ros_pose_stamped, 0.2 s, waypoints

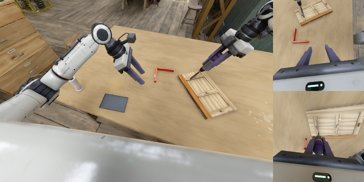R 603 -318 143, 0 28 -96, -99 -16 -5, 29. L 479 30 137, 5 -57 -82, -100 -8 0, 60. Base. Camera 139 10 520, 54 8 -84, 14 -99 0
right_pose: {position: {x: 0.6034, y: -0.3178, z: 0.1434}, orientation: {x: -0.755, y: 0.640, z: 0.090, w: 0.110}}
right_gripper: {position: 0.0294}
left_pose: {position: {x: 0.4792, y: 0.0305, z: 0.1366}, orientation: {x: 0.702, y: -0.646, z: 0.221, w: 0.200}}
left_gripper: {position: 0.0599}
base: {forward: 0.0000, left: 0.0000, turn_left: 0.000}

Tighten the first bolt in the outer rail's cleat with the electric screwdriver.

right_pose: {position: {x: 0.6029, y: -0.3301, z: 0.1380}, orientation: {x: -0.749, y: 0.634, z: 0.120, w: 0.148}}
right_gripper: {position: 0.0000}
left_pose: {position: {x: 0.4793, y: 0.0306, z: 0.1360}, orientation: {x: 0.702, y: -0.646, z: 0.221, w: 0.200}}
